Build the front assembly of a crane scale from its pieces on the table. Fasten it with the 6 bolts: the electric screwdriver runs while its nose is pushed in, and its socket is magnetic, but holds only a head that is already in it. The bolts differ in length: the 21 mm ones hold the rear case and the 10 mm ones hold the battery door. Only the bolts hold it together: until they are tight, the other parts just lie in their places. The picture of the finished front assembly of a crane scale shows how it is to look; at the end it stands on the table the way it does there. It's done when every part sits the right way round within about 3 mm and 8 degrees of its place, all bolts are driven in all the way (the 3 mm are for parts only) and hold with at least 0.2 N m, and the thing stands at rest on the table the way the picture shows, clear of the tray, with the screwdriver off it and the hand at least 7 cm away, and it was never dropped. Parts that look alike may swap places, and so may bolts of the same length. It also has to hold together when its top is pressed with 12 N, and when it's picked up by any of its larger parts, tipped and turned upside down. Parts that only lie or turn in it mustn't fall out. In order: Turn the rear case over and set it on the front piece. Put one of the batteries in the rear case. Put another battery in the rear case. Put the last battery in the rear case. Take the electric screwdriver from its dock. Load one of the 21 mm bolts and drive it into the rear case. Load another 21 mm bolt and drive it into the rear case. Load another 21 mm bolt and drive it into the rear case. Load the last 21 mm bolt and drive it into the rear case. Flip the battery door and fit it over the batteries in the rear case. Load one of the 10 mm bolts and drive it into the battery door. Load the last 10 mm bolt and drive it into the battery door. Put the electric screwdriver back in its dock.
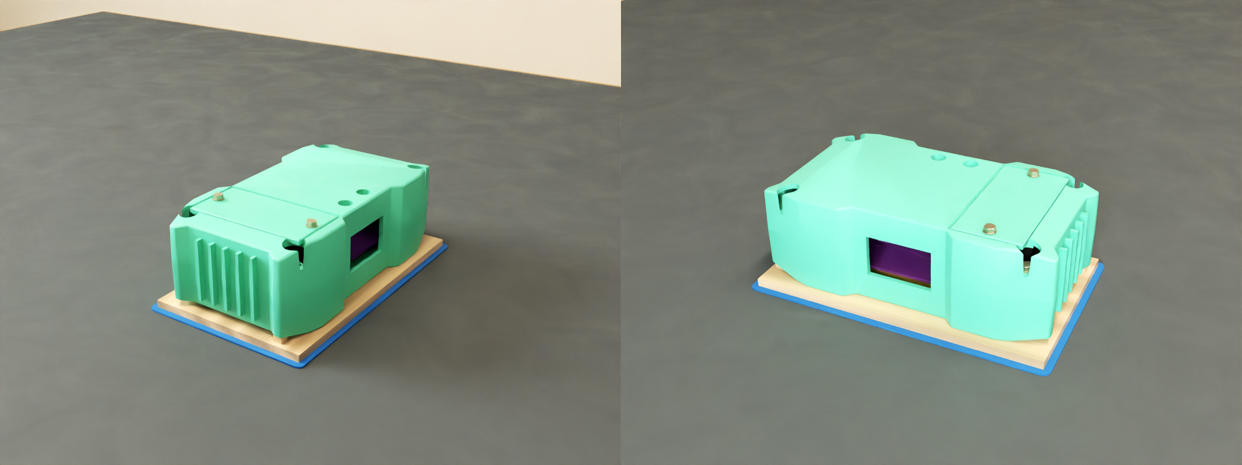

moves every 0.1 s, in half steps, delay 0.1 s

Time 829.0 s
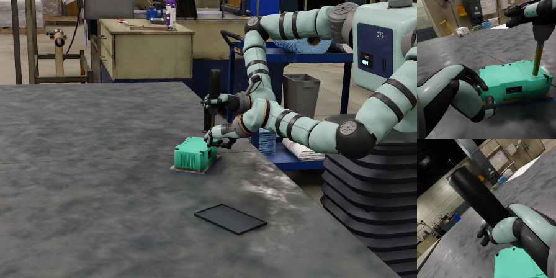C516 R501599677449502414414503551000t514558590i518535601m504529600e542552756 L510627661489581558599511505005t514473591i515448591m505463563e586595580

hold
R503502501t503512490m500498499
hold
hold
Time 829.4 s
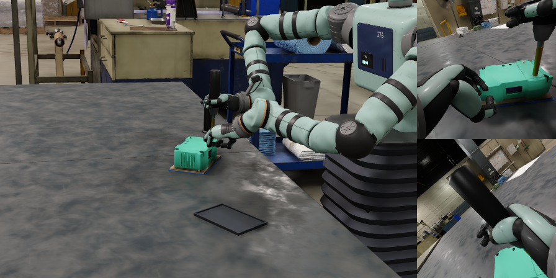C516 R501599678449502414414503551000t514558590i518535601m504529600e542552756 L510627661489581558599511505005t514473591i515448591m505463563e586595580

hold
hold
R502502499
hold
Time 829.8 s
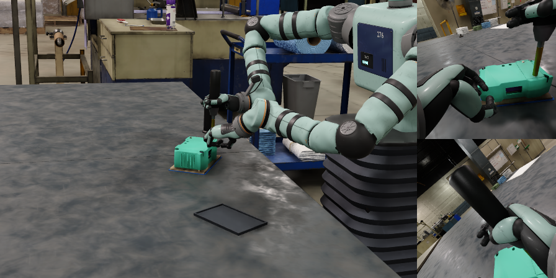C516 R501599678449502414414503551000t514558590i518535601m504529600e542552756 L510627661489581558599511505005t514473591i515448591m505463563e586595580

hold
hold
hold
hold
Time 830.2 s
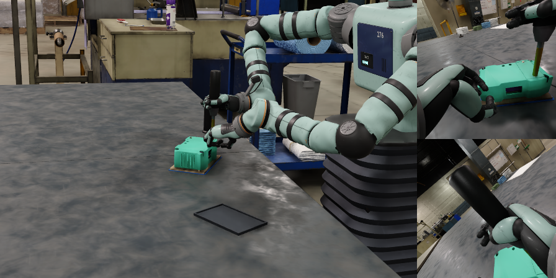C516 R501600678449502414414503551000t514558590i518535601m504529600e542552756 L510627661489581558599511505005t514473591i515448591m505463563e586595580

hold
Rt504512490
hold
hold
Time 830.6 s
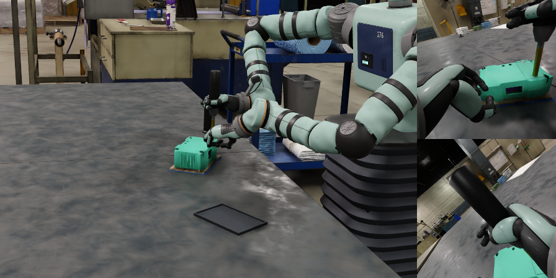C516 R501600678449502414414503551000t514558590i518535601m504529600e542552756 L510627661489581558599511505005t514473591i515448591m505463563e586595580

hold
hold
R502502499
hold
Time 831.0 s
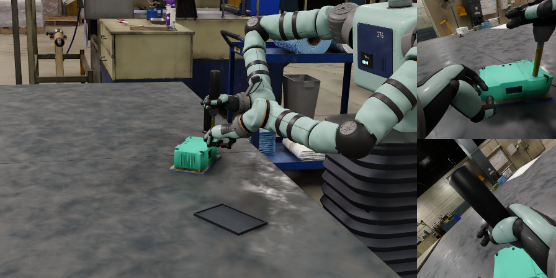C516 R501600678449502414414503551000t514558590i518535601m504529600e542552756 L510627661489581558599511505005t514473591i515448591m505463563e586595580

hold
Ri498492496
hold
hold
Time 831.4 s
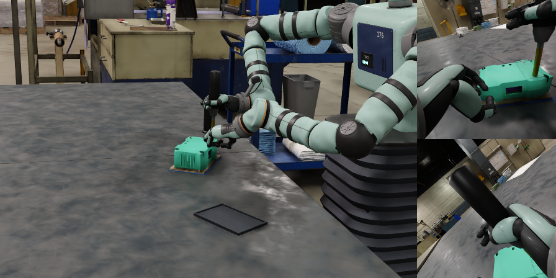C516 R500600677449502414414503551000t514558590i518536602m504529600e542553756 L510627661489581558599511505005t514473591i515448591m505463563e586595580

R504502499i497490495
Ri497490494
Rm500499500
R503502501
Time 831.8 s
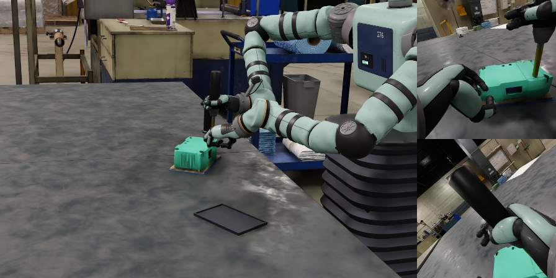C516 R501600677449502414414503551000t514558590i518536602m504529600e542553756 L510627661489581558599511505005t514473591i515448591m505463563e586595580

Ri498492496m499498499
R502502499i498493496m499497498
hold
Ri498491495m500498499
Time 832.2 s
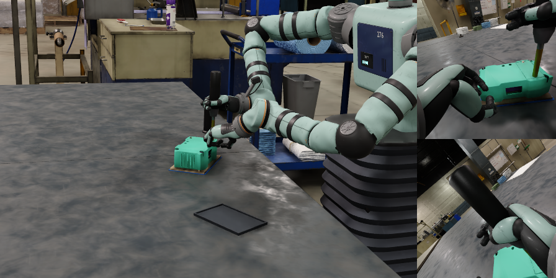C516 R501600677449502414414503551000t514558590i518536602m504530601e542553756 L510627661489581558599511505005t514473591i515448591m505463563e586595580

Ri498492496
hold
Rm499497498
hold
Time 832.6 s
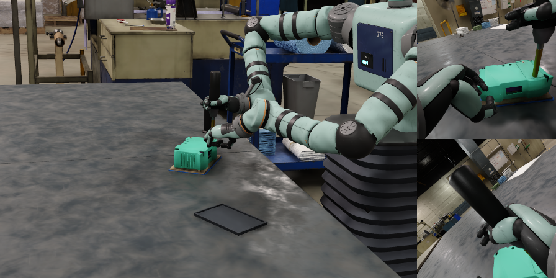C516 R501600677450502414414503550000t514558590i518536602m504530601e542553756 L510627661489581558599511505005t514473591i515448591m505463563e586595580

Ri497491495
Rt503512490m500498499
hold
Ri497491495
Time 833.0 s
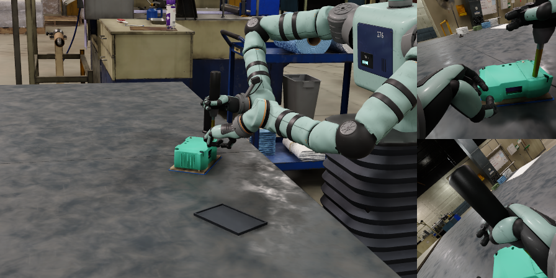C516 R501600677449502414414503551000t515559590i518536602m504530601e542553756 L510627661489581558599511505005t514473591i515448591m505463563e586595580

Rm499497498
hold
hold
Rm500498499
